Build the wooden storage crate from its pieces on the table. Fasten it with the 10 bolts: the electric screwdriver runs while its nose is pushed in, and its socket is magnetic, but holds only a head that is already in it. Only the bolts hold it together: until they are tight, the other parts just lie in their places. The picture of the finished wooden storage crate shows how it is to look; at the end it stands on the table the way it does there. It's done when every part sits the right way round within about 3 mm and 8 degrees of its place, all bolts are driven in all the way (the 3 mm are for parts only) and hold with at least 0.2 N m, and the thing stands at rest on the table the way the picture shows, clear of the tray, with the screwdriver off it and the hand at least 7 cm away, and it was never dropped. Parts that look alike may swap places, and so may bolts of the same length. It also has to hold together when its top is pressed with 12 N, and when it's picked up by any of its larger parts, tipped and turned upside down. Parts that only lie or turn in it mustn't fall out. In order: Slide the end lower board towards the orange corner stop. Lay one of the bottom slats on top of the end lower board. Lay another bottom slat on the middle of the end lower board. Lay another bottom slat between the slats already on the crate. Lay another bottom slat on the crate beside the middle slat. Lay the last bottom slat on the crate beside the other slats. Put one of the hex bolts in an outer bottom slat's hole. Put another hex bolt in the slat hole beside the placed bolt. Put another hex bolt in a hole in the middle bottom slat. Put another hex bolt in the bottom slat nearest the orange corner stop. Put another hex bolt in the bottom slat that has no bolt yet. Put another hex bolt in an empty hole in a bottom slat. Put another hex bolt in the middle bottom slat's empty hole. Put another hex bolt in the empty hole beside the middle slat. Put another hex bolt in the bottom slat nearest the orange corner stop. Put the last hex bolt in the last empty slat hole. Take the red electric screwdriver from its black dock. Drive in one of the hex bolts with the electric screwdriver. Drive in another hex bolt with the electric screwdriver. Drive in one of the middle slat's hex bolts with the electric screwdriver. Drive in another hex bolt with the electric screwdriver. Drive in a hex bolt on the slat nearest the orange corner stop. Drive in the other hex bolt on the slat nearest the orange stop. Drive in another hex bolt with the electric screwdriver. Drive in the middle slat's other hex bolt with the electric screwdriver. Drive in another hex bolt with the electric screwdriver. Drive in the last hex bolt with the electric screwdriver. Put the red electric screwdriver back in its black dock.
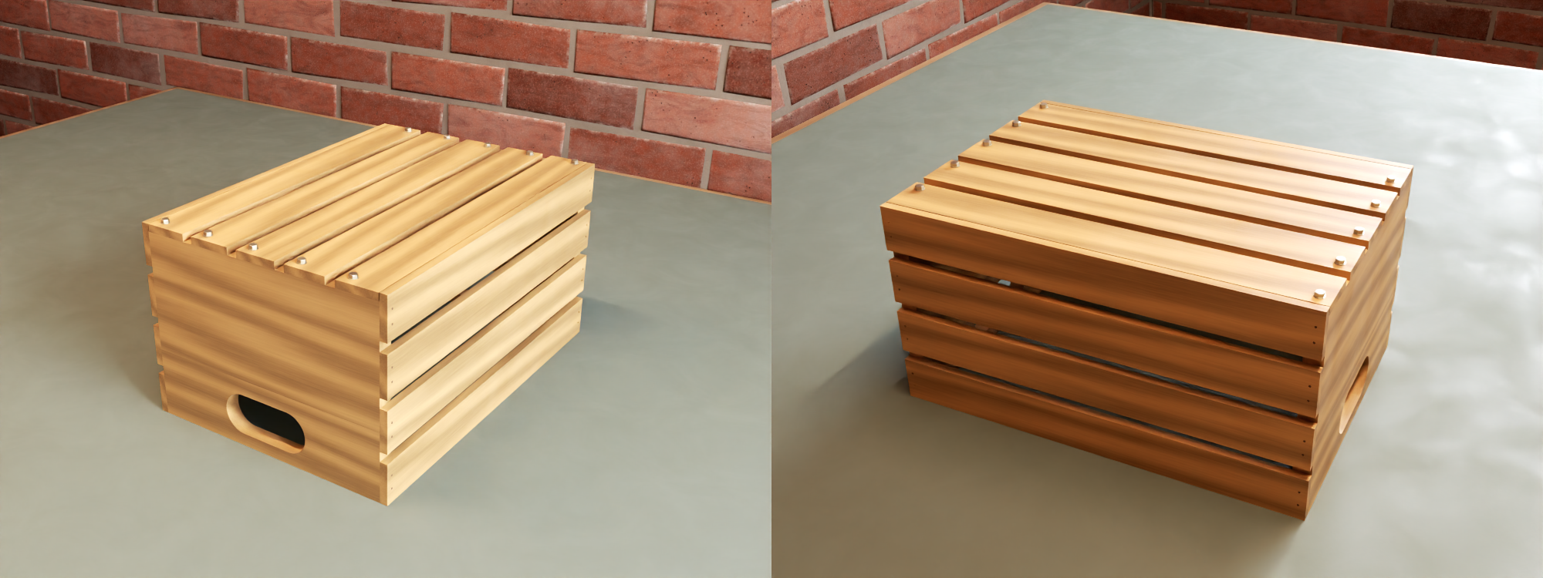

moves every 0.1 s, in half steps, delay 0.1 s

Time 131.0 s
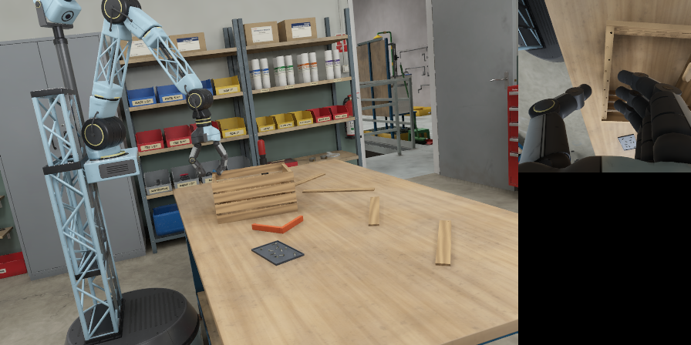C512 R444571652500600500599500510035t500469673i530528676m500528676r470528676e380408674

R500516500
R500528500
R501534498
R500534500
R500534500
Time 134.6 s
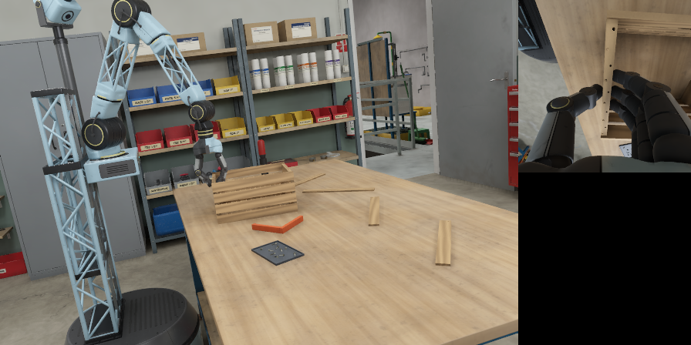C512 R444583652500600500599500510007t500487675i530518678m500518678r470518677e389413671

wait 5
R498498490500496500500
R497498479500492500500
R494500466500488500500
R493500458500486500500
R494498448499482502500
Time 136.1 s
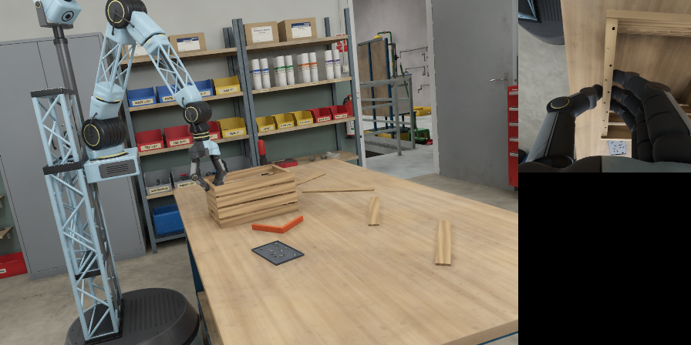C512 R442583634500600501594500533007t500488675i530518678m500518678r470518677e387415658

R506500443499482502500
R506498455499484502500
R507498467498488499500
R505500473500492500500
R503498484500496500500
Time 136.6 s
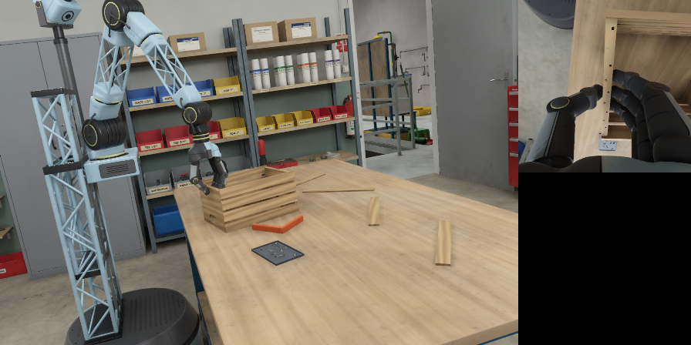C512 R444583620500600500587500549007t500488675i530517678m500518678r470518678e387417649

Rm500487495
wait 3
Rt500513495i500493498m500492498r500493498
Rt500502500i500499500m500499500r500499500
Rt500499500i500501500m500501500r500501500
hold
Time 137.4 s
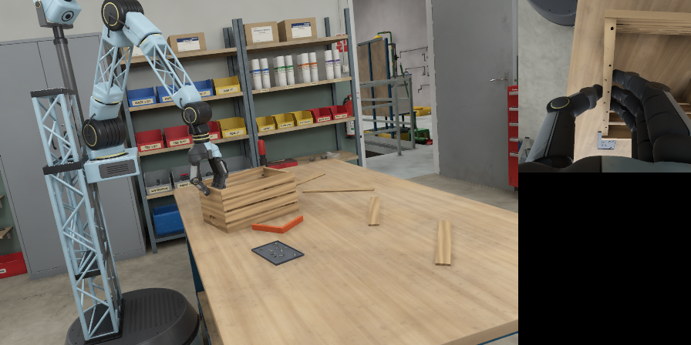C512 R444583618500600500587500550009t500486676i530518678m500519678r470519678e387417649

Rt500499499i500501499m500501499r500501499
hold
Rt500496500i500504500m500504500r500504500
Rt500488500i500507500m500507500r500508500
Rt500484500i500510500m500510500r500510500
Rt500488500m500507500r500507500
Ri500504500
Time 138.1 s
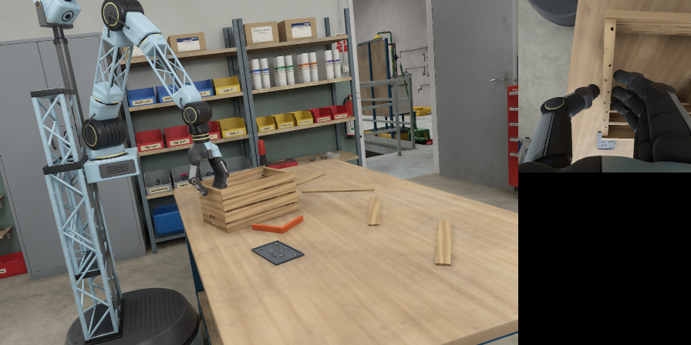C512 R444583618500600500587500550030t500474675i530527678m500527678r470528678e387418649

Rm500500501r500500501
Rm500499500r500499500
Rt500499501m500499500
Rr500499500
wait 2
Rm500501500
R500490500t500498500i500501501m500502500r500501500
R500476500t500499500i500500501m500501500r500501500
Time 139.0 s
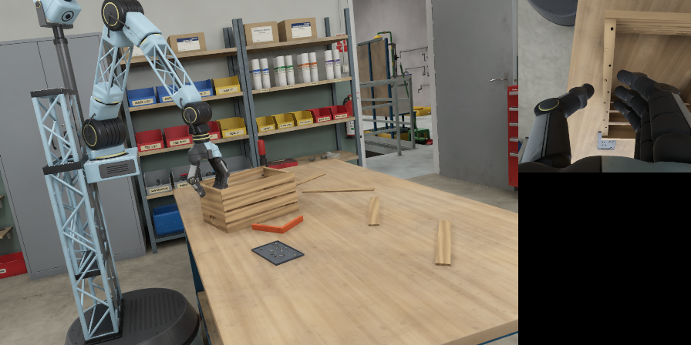C512 R444582618500600501587500550037t500469676i530529678m500529678r470529678e387417649

R500460500t500496500i500503500m500503500r500504500
R500448500t500500499i500500499m500499500r500501500
R500446500t500497500i500503500m500503500r500503500
R500450500t500495500i500505500m500505500r500504500
R500466500t500495500
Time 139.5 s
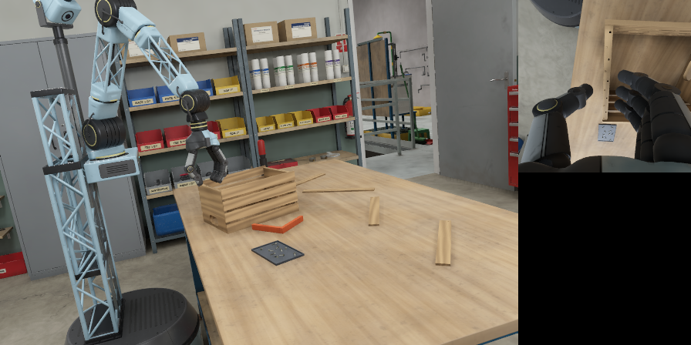C512 R444570618500600500587500550043t500466676i530532678m500532678r470533678e379412654

hold
hold
hold
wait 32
Rt500496502i500508502m500504501r500508502
Rt500484505i500532503m500520504r500532503
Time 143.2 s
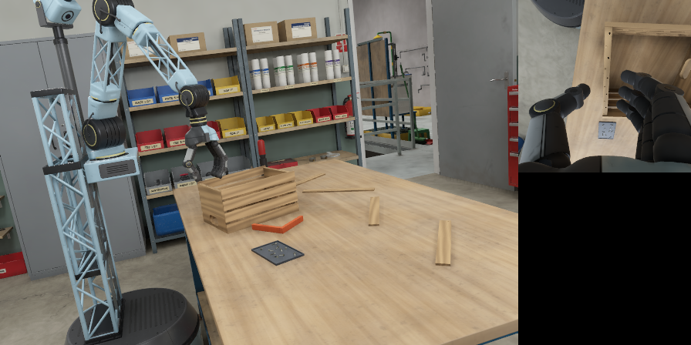C512 R444568618500600500587500550050t500462676i530535678m500535678r470535678e378411655

Rt500464505i500565494m500539503r500565494
Rt500453500i500576479m500542500r500574482
Rt500460496i500552481m500537496r500557476
Ri500529482
Rt500488496i500513490r500513490
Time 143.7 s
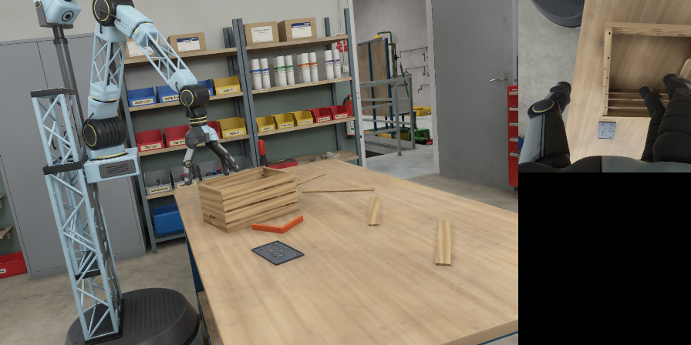C512 R444568618500600500587500550146t500416679i530615664m500585680r470616664e378411655

Rt500493498r500506495
Rt500496498i500504497
Rt500499499
Rr500503497
hold
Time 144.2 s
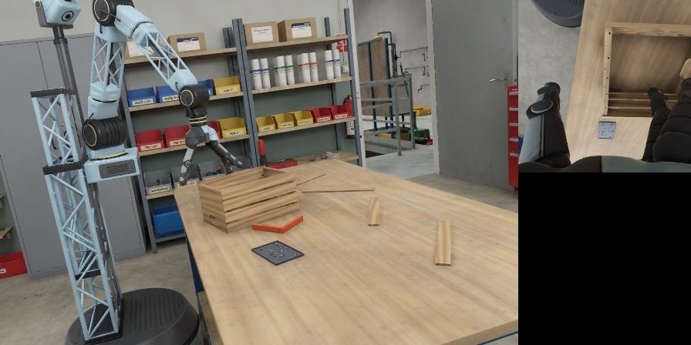C512 R444568618500600500587500550152t500408676i530625657m500590679r470620661e378411655

Rt500499500r500505496
Rr500505496
Rr500503497
hold
hold
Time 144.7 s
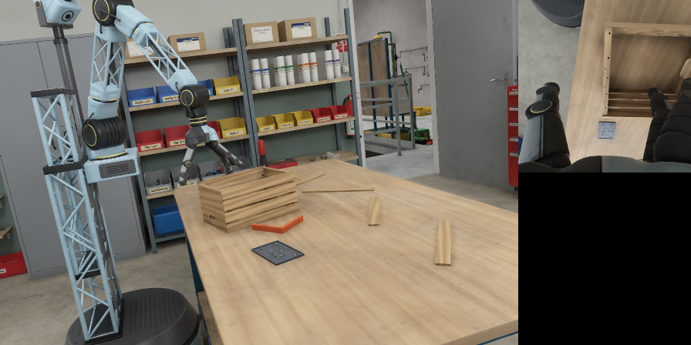C512 R444568618500600500587500550152t500407676i530625657m500590679r470623659e378411655

Rr500503497
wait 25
R506494505500498500500t500503500m500497500r500502498
R519484511500494500500t500507500m500493500
R539476522500490500500t500510500m500491500
R557476535500488500500t500511499m500490499
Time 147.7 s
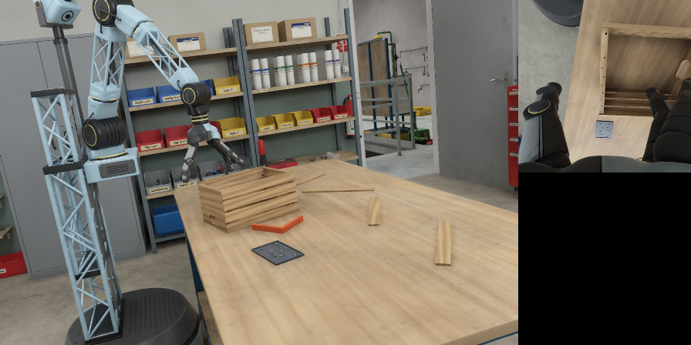C512 R448565621500600501585500553146t500414676i530625657m500583679r470622660e378411656

R575480545499486502500t500510499m500490499
R587482549500486500500t500508499m500490499
R593486554500486500500t500507500m500490500
R593488554500486500500t500506500m500490500e543522502
R594490556500486500500t500507500m500489500
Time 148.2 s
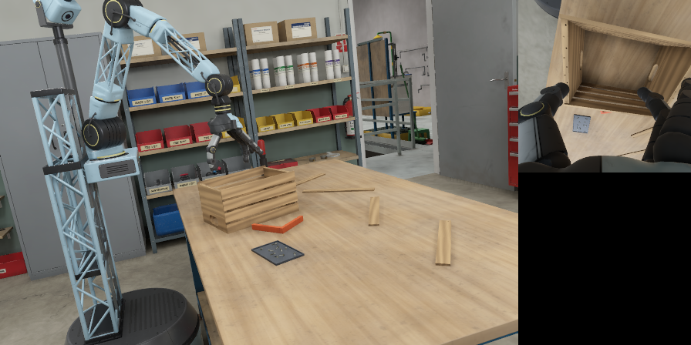C512 R471560634499600500577501564118t500426676i530625657m500568678r470622660e388415659

R593494554501486498500t500507500m500489500
R593496554501488498500t500508500m500488500
R593500557500488497500t500508500m500488500
R593502557500486497500t500509500m500488499
R591504556500486500500t500509500m500488494
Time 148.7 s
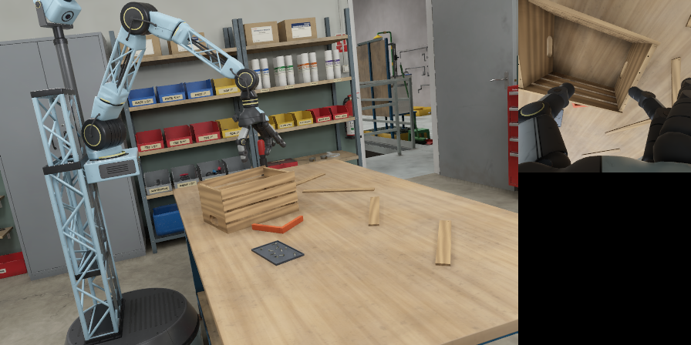C512 R493560648499600500570500572094t500435676i530625657m500552678r470622660e399421661

R591508553500488500500t500509500m500489489
R593512554500488497500t500509500m500489485
R591516556500486497500t500509500m500490488
R590518555500486497500t500509498m500496493
R590524555501488498500t500510493m500497497
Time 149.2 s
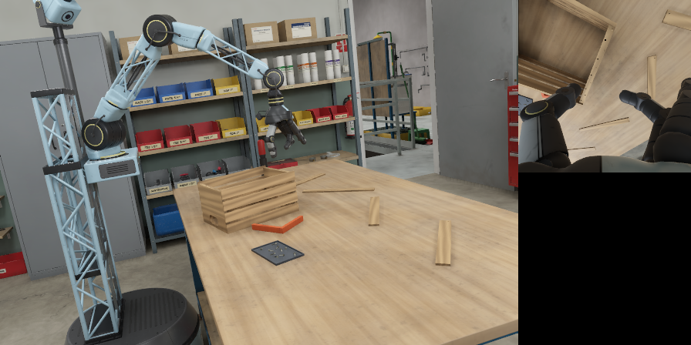C512 R520563664499600500559501581061t500448676i530625657m500533661r470622660e420437665

R588528553501488498500t500511488m500498499
R588534550500488497500t500511484
R587540549500488497500t500511488
R584548549498488499500t500507498i500498501m500494498r500502498
R579556548498488499500t500505503i500494505m500486495r500499501
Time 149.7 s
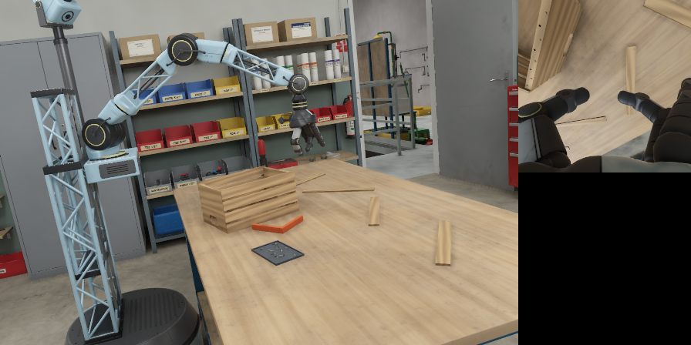C512 R541571676499600500551500586043t500464659i530625657m500531660r470622660e434453670

R574564546500488497500t500509501i500493506m500479491r500495504
R567572541500488497500t500510496i500492506m500484493r500493506
R560580535500490497500t500498497i500504496m500511504r500504496
R552590531500490497500t500495497r500508493
R540592523500492497500t500494499i500507494r500508493
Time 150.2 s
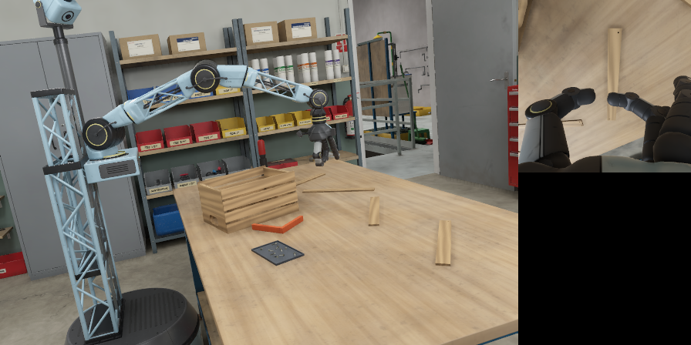C512 R560592688499600500541501591030t500470659i530621659m500524658r470621660e452487680

R527590515500494497500t500497499i500503498m500507502
R515580507500494497500
R507562504i500501500
R504540501
R501518498
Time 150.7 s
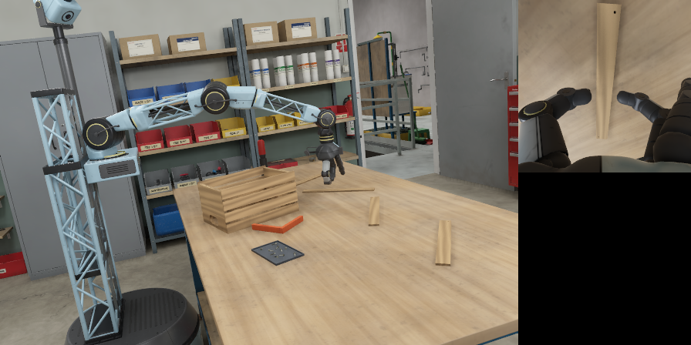C512 R565611691499600500537501593040t500467658i530625656m500530660r470624657e456504683

hold
hold
R500500500
hold
hold
R500500500
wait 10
R500502500
R502512501
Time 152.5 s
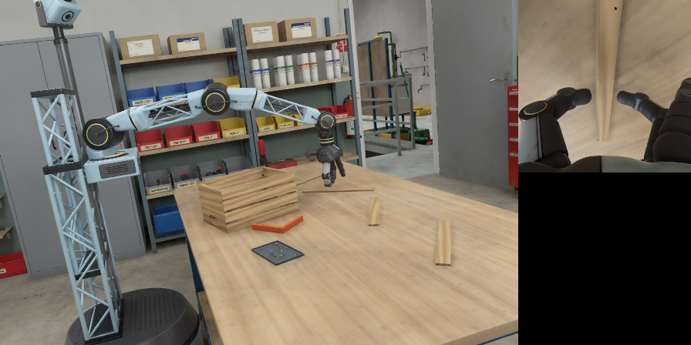C512 R565612691500600500537500593040t500467658i530625657m500530660r470624657e456504682

R503522503
R504526501
R504522501
R502514501
hold
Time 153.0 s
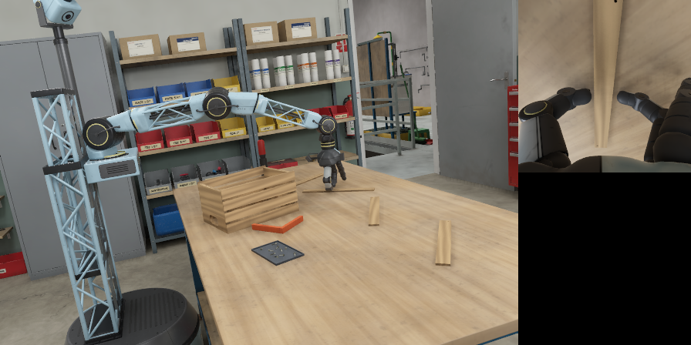C512 R566617691500600500537500593040t500467658i530625657m500530660r470624657e457510683

hold
hold
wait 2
R500500500
R500502500
R500504500
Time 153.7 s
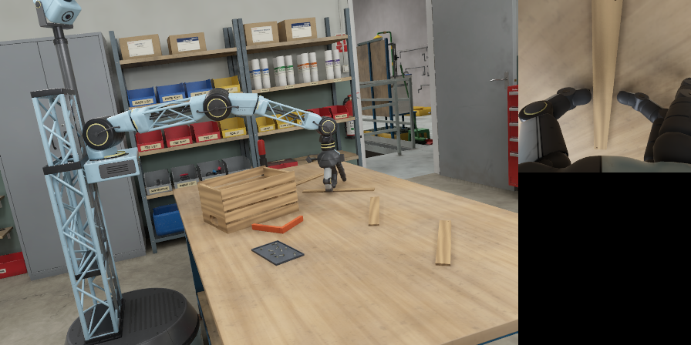C512 R566617691500600500537500593040t500467658i530625657m500530660r470624657e457510683

R500504500
R500504500
R498504499
R498504499
hold
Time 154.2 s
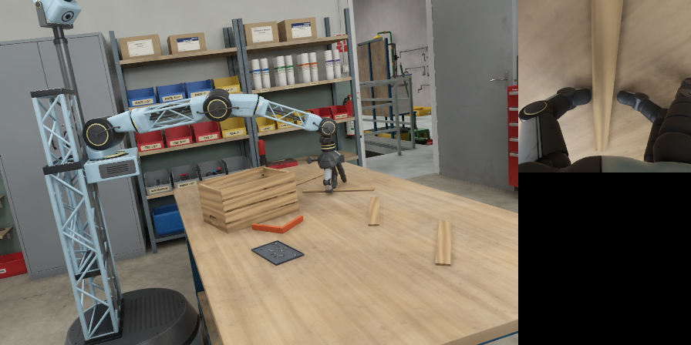C512 R565619691500600500537500593040t500467658i530625657m500530660r470624657e457510683

R500504500
hold
R500500500m500501501
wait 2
R500500500
Rm500501501
hold
Rm500502501
R500498500
R500496500
R500496500
Rm500499500
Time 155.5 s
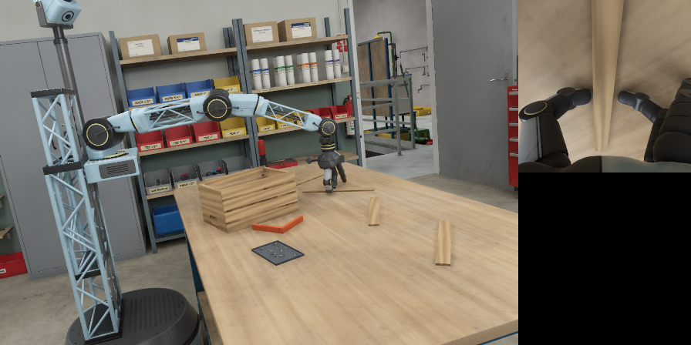C512 R566618691500600500537500593042t500467658i530625657m500532661r470624657e457510683

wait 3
Rt500502500m500498499
Rt500505500m500495499
Rt500505500
Rt500505500m500495500
Rm500495500
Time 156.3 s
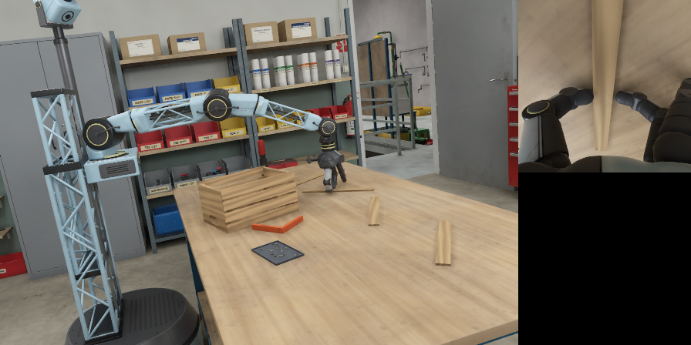C512 R566618691500600500537500593032t500471658i530625657m500527660r470624657e457510683

Rt500503500m500495500
Rt500503500m500495500
Rt500503500m500495500
Rt500500499m500498499
Rt500505497i500497503m500490495r500495504
Ri500494505r500493506
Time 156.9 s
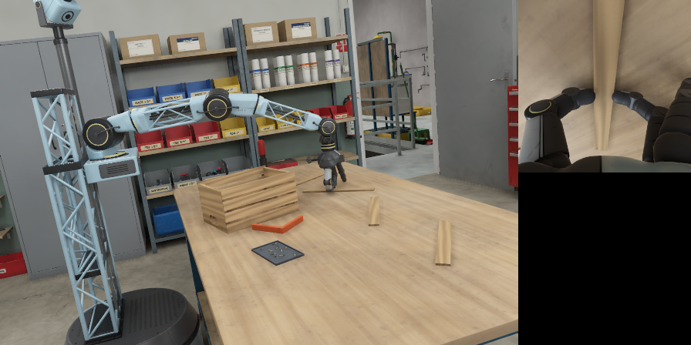C512 R566618691500600500537500593026t500473658i530625657m500522660r470624657e457510683

Rt500508496i500493506m500489495r500493506
Ri500493505m500488495r500492506
Rt500509496i500493506m500487494r500492506
Ri500493505m500486494r500492506
Ri500492506r500492505
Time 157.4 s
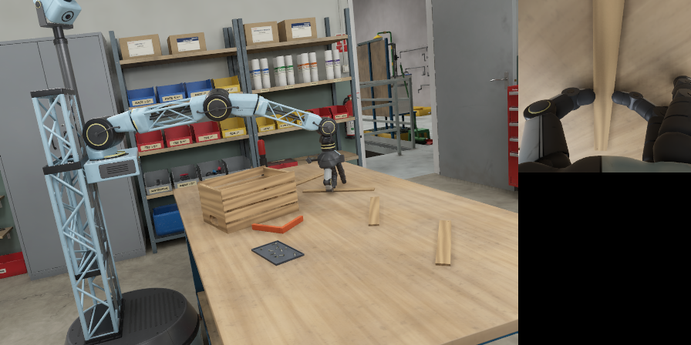C512 R566618691500600500537500593025t500473658i530617664m500522660r470616664e457510683

Rt500510495i500495504m500485493r500493505
R500502497t500511495i500494504r500493504
Rt500512495i500496503m500483492r500492505
Rt500512494i500497502m500482491
Rt500513494i500495503m500481491r500492505
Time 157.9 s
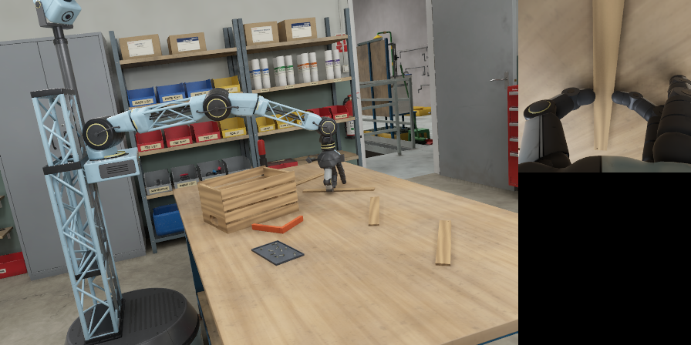C512 R566618691500600501537499593025t500473659i530613667m500522660r470612667e457510683

Rt500513493i500496503m500480490r500492505
R498498499i500494504m500480489
R497480497499506502500t500514493i500493504m500479489r500492505
R493456496499512502500i500496502m500479488r500492505
R484430494497518500500i500496502r500492505
R474416494497526500500i500494503r500493503
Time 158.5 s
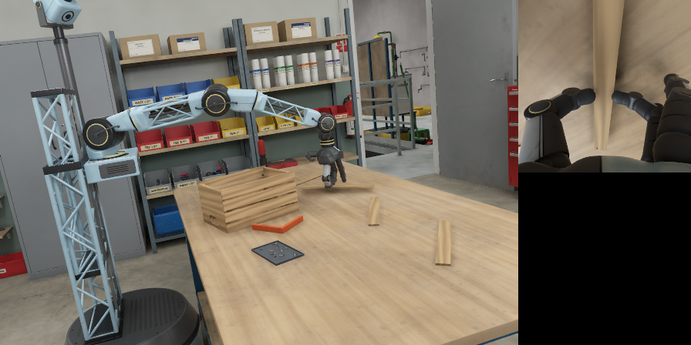C512 R564609690500600500544499590025t500473659i530606671m500522660r470602673e455500682

R461408488499534502500i500493504e471392481
R449410483500540503500i500493503r500497501
R437416479502544501500i500495503r500497501e456382471
R428422476502546501500i500496502
R420428474500548503500i500496502
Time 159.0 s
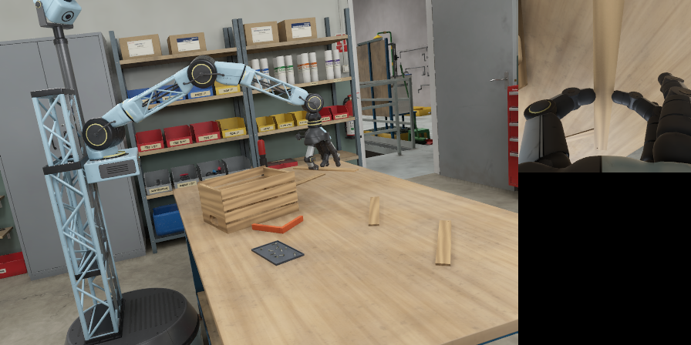C512 R550587686501600500574499567025t500473659i530598675m500522660r470595676e445469676

R415434471500550503500i500498501
R411440472502552501500i500498500
R409444468500554503500
R408452470500556503500
R407458471500556503500
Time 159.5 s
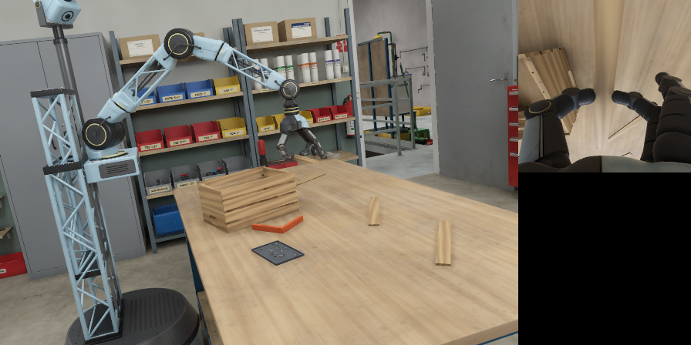C512 R527572678501600500597499524025t500473659i530594676m500522660r470595676e427442676

R404464469500558503500
R401470469500558503500
R401476469500558503500
R401480469500558503500
R400488466500560503500
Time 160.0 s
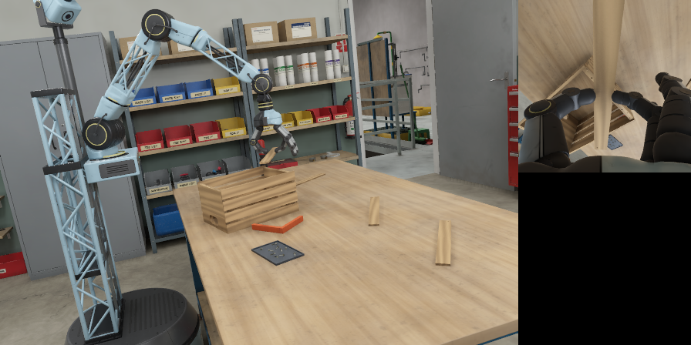C512 R500564669501600500595499470025t500473659i530594676m500522660r470595676e408424679

R402498467500560503500
R406510468500560503500
R412520471500558503500
R425536474499554502500
R443546481499546502500
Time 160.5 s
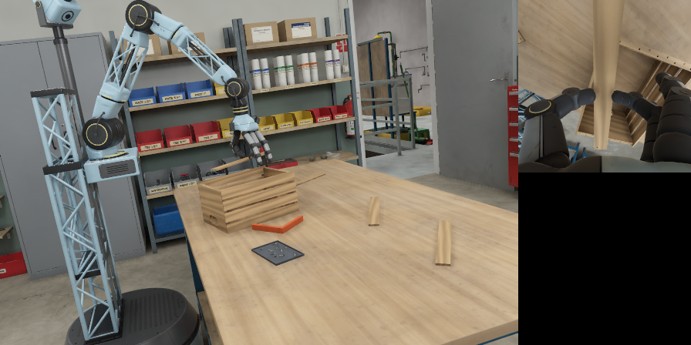C512 R476568661500600500566500425025t500473659i530594676m500522660r470595676e398416682

R466548490499532502500
R484540494499520502500t500514492
R495524496500510500500
hold
R500500500
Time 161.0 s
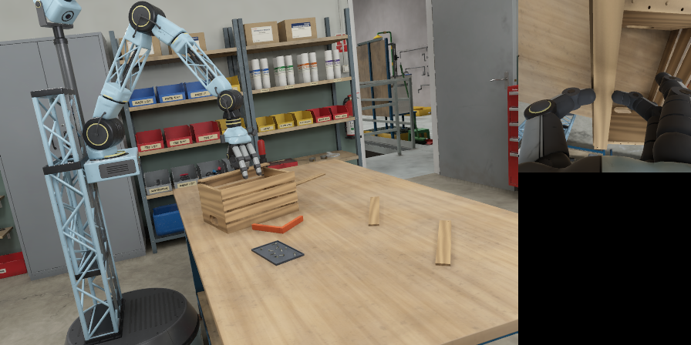C512 R472577659500600500551500414025t500473659i530594676m500522660r470595676e401418682

hold
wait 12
R498500499
R498502496500500503500
R500504494
R501506498499500502500
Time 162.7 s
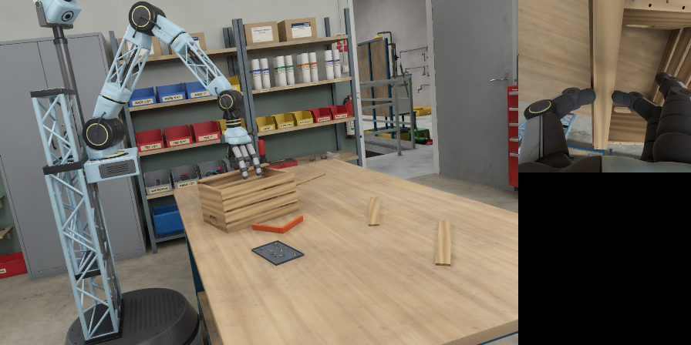C512 R471577658499600500551501414025t500473659i530594676m500522660r470595676e402419682

R499504502
R499504502
hold
R500504500
R499502502
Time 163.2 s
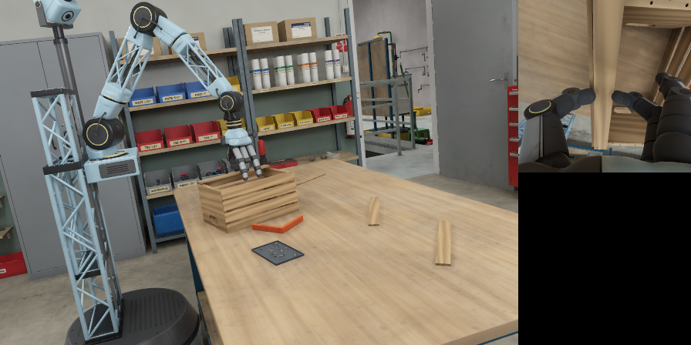C512 R471578658499600500551501414025t500473659i530594676m500522660r470595676e402419682

R499502502
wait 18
Rt500508496m500488494
Rt500501500m500499500
Rt500499500m500501500
hold
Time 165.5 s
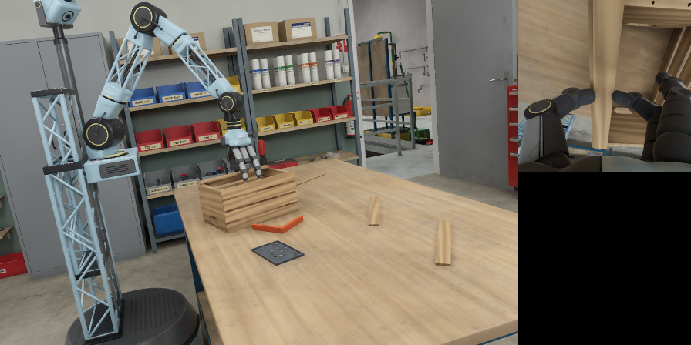C512 R471578659499600500551501414025t500473659i530594676m500522661r470595676e402420682

Rt500498500m500502500
Ri500504498m500503500r500504498
Rt500498500i500517491m500504500r500515492
Rt500499499i500520489r500517491
Ri500517490r500520487
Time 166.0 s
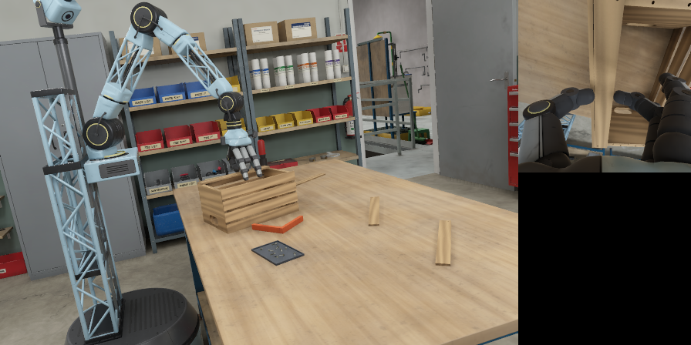C512 R471578659499600500551501414031t500471659i530608669m500526661r470606670e402420682

Ri500515489r500516489
Ri500511492
Ri500508493m500500499r500507494
Rr500503497
hold
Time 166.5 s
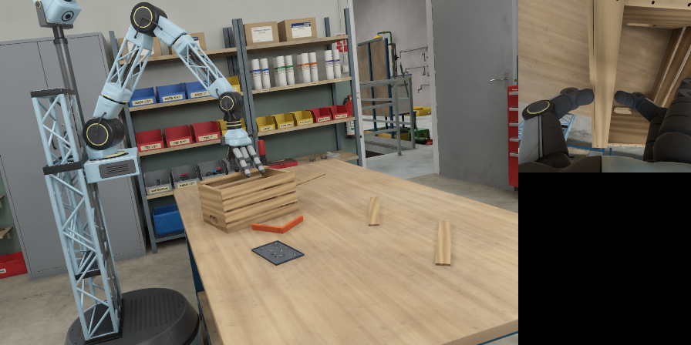C512 R471578659499600500551501414032t500471658i530622660m500526660r470623658e402420682

Ri500505496r500502499
Rt500501500i500505496
hold
hold
hold
